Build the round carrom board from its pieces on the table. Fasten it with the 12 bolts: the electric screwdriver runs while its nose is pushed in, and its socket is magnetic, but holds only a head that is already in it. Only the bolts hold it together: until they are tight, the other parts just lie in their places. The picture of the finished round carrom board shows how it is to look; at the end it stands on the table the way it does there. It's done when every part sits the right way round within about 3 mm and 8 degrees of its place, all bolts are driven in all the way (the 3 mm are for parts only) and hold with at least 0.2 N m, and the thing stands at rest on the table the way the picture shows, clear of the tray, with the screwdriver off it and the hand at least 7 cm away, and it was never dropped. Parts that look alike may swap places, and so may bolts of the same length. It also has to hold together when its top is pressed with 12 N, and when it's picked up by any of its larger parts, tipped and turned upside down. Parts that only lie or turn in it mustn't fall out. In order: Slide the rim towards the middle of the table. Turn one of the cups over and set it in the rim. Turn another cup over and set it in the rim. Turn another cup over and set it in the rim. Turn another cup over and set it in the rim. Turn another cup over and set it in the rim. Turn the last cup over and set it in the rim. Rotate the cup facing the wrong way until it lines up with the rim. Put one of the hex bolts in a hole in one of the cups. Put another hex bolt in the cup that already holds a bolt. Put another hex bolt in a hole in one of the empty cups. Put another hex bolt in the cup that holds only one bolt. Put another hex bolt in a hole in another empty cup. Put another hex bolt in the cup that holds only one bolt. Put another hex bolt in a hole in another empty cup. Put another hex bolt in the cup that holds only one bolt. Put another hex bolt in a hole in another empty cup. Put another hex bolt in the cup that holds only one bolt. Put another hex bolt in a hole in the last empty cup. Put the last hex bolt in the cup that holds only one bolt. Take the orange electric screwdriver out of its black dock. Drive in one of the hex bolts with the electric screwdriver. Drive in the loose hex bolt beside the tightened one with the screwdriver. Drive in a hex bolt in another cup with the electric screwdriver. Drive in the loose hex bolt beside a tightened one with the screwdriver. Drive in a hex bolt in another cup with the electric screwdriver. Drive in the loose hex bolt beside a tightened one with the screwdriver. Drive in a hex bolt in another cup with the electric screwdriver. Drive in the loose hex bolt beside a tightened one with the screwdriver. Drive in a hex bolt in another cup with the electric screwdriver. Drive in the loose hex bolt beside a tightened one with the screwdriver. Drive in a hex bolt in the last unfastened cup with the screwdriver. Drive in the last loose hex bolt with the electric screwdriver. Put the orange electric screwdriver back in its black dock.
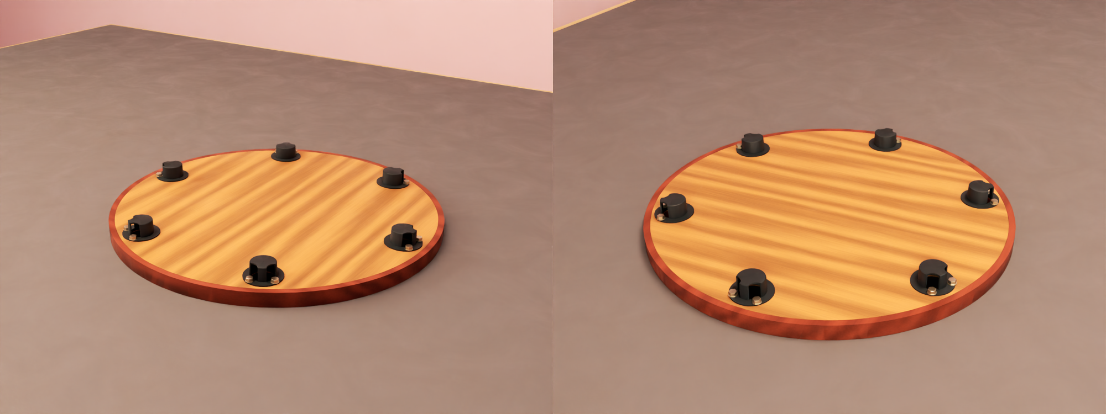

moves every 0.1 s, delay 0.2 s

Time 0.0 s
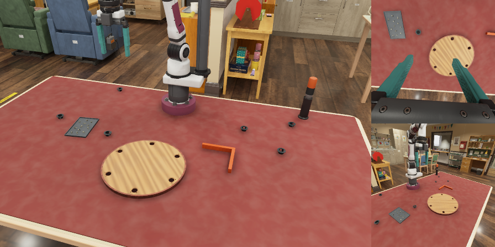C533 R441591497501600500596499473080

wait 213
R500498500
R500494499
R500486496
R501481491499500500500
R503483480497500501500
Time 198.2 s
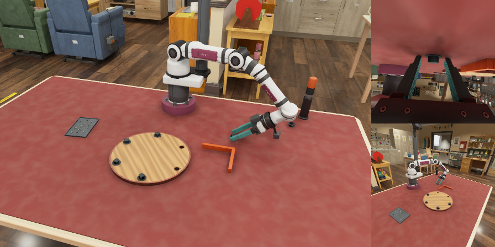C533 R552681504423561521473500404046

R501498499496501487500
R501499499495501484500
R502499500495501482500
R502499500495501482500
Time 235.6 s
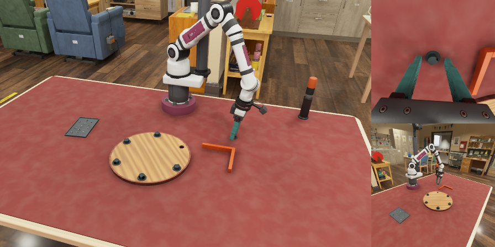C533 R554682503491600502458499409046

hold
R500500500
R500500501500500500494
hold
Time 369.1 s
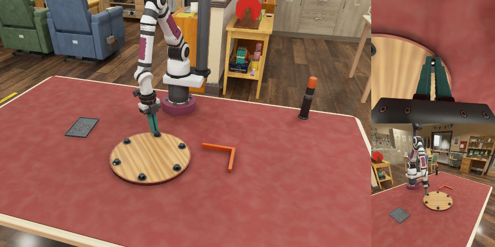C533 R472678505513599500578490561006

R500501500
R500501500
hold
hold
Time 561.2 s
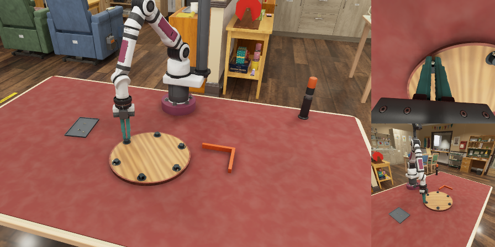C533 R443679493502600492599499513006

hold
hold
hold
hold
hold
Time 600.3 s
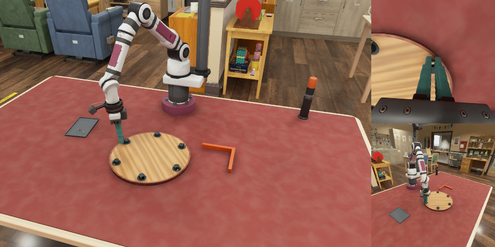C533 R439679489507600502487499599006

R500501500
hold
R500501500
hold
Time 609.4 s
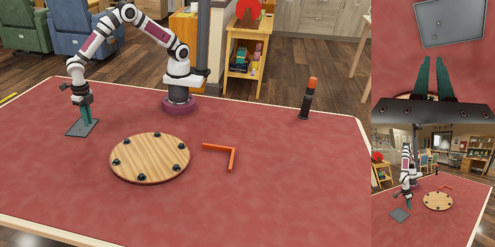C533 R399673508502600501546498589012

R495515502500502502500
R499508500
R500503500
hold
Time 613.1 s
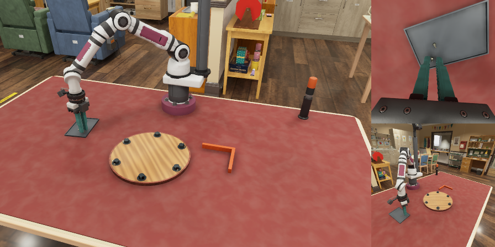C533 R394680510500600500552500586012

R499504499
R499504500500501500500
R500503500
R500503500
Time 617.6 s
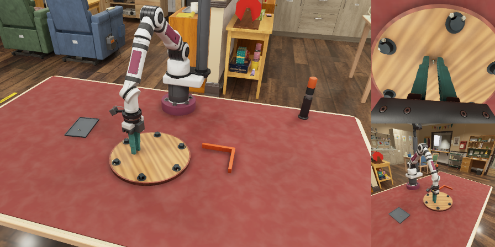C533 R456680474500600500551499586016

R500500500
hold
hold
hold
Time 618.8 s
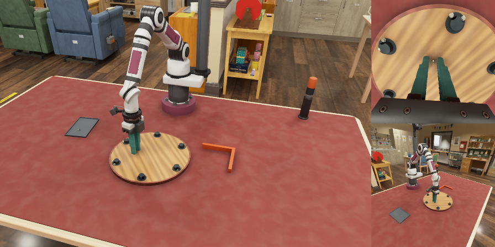C533 R456680474500600500551499586016

hold
hold
hold
hold
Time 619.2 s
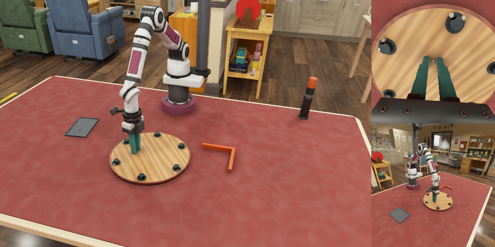C533 R456680474500600500551499586016

hold
hold
hold
hold
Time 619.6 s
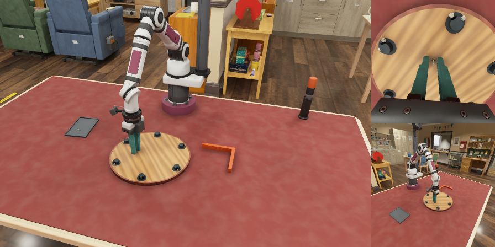C533 R456680474500600500551499586016

hold
hold
hold
hold
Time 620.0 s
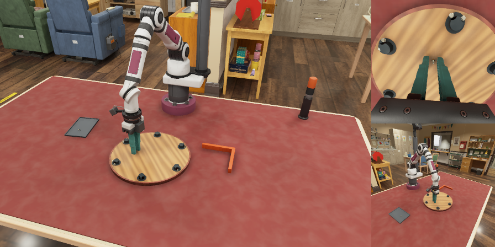C533 R456680474500600500551499586016

hold
hold
hold
hold
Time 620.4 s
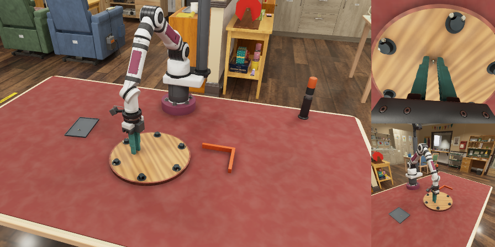C533 R456680474500600500551499586016

hold
hold
R500500500500500500503
R500498500
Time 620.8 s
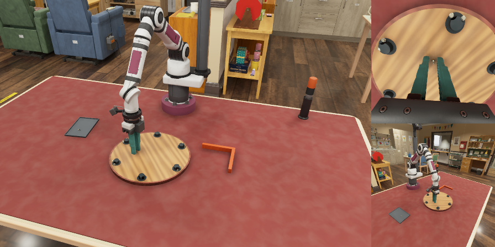C533 R456680474500600500551499586016

R500495500
R500492500501501500497
R500490500502503499500
R500492500504507498500
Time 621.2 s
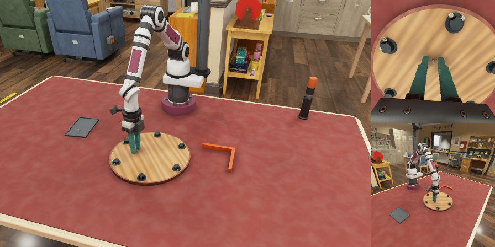C533 R456678474500600501552499586018

R500496501507510496500
R500499501509513495500
R500500501510515495500
R500500501510516495500
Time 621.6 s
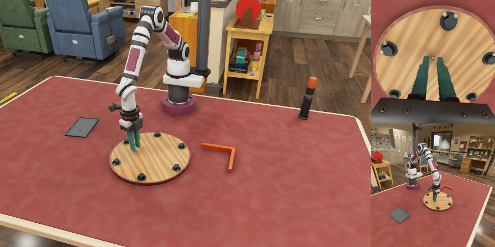C533 R456676474506599509562489577015

R500500501510516494500
R501500502510516494500
R501500501510516494500
R501500501510516495500
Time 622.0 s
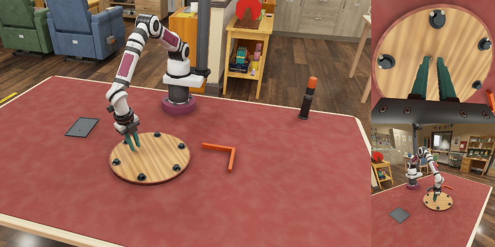C533 R456676474518596521577473558015

R501500501510516495500
R501500500509516495500
R500500500509516494500
R500500501510516494500
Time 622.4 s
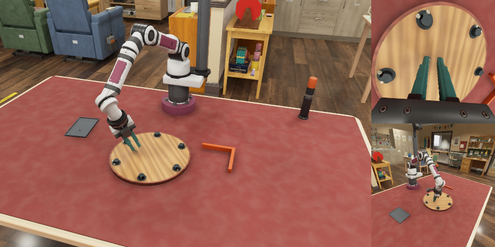C533 R456676474531591528585461535015

R501500501510516494500
R501500501510516494500
R501500500510516495500
R501500500510516495500
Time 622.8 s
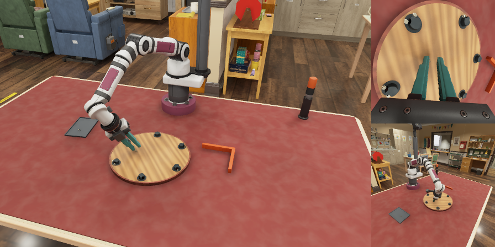C533 R456675474545583532586450508015

R500500500510516494500
R500500500510516494500
R500499500509516494500
R500499500510516495500
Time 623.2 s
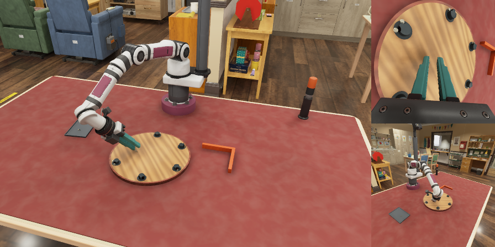C533 R456675474559574531581444481015

R500500500510516495500
R500500500510516494500
R500499500509516494500
R500499500510516494500
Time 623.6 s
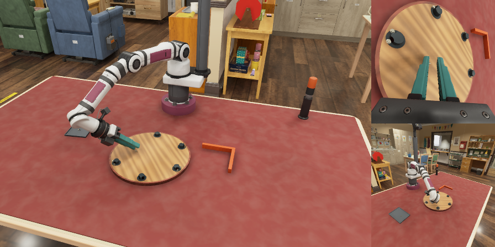C533 R456675474571565526569443455015

R500500500510516494500
R500500499510516494500
R500499499510516495500
R500499500510516495500
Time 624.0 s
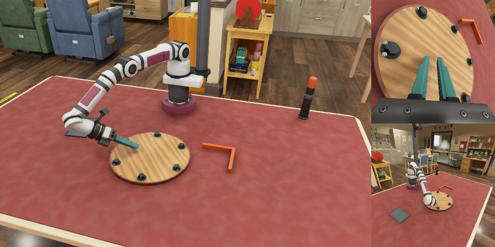C533 R456675474582555517551446433015

R500499500509516494500
R500499500509516494500
R500499499510516495500
R500499499510515495500
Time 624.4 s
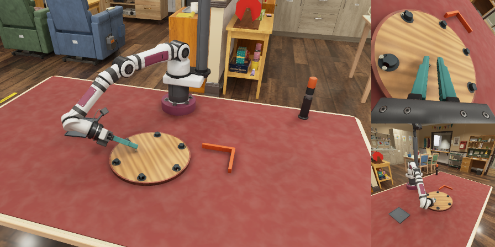C533 R456675474588547504529453417015

R500499499510515494500
R499499499510516494500
R499500499510516495500
R499500499510516495500
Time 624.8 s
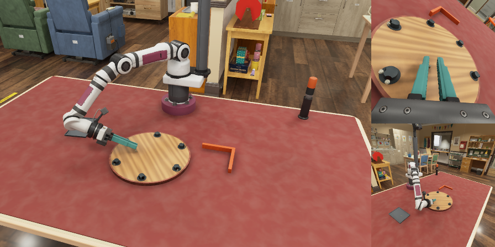C533 R456674473591540490506464407015

R500500499510516494500
R499499499510516494500
R499500500510516495500
R499500500510516495500
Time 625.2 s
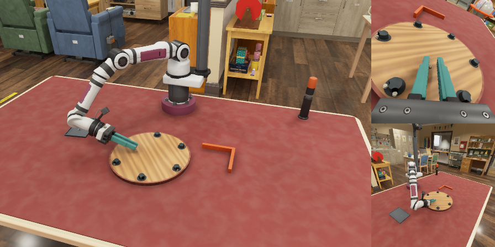C533 R456674473590535474481479404015

R499500499510515495500
R499500499509513495500
R499501500507512496500
R500503500505508497500
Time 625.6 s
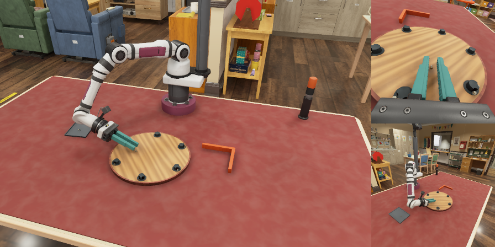C533 R455675473586533460459494409015

R500506500503504499500
hold
R500502501
hold
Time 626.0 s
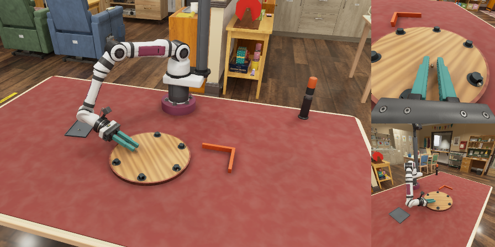C533 R455676473583533455452500412015

R500500500
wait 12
R500500500500500500497
R500501500500500500507
R500503500
R500504500
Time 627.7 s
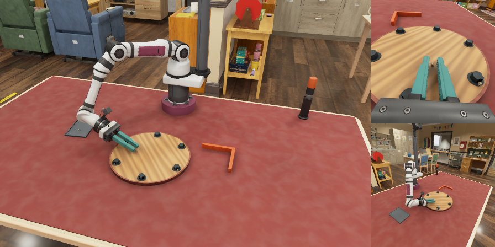C533 R455676473583533455452500412013

R500504500
R500503499
R500503499
hold
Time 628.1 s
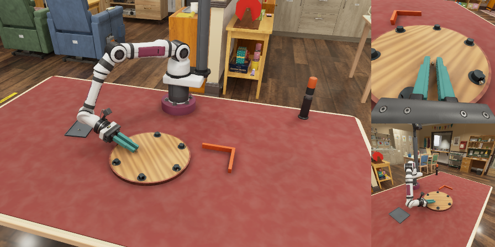C533 R455678473583533455452500412012

hold
R500500500500500500488
hold
hold
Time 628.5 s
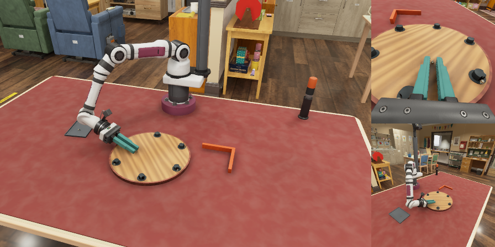C533 R455679473583533455452500412012

hold
hold
hold
hold
hold
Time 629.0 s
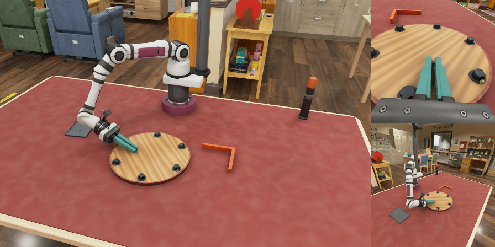C533 R455679473583533455452500412006

hold
hold
hold
hold
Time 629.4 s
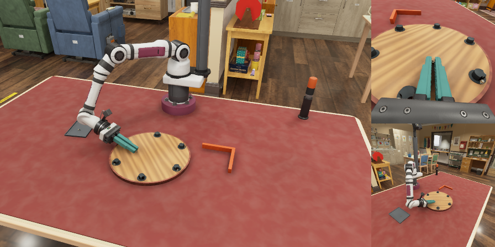C533 R455679473583533455452500412006

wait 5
R499498500
R499495500
R500489499501501501500
R501482496502501503500
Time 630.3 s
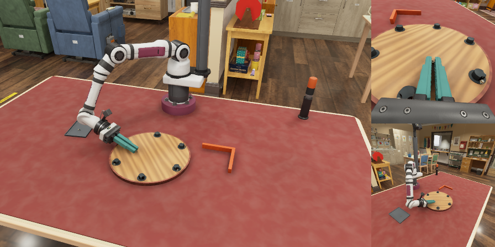C533 R455678473583533455452499412006

R502480492505502506500
R504485487508503509500
R506492483510505512500
R507497481511505514500
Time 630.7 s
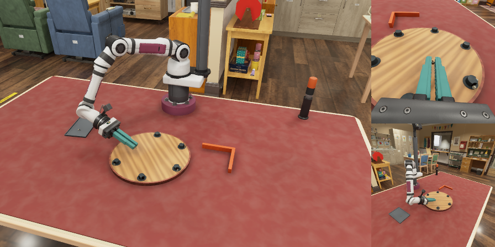C533 R455672471580538454450500413006

R507499480512505515500
R507499480512505515500
R508499481511506515500
R507499481511506515500
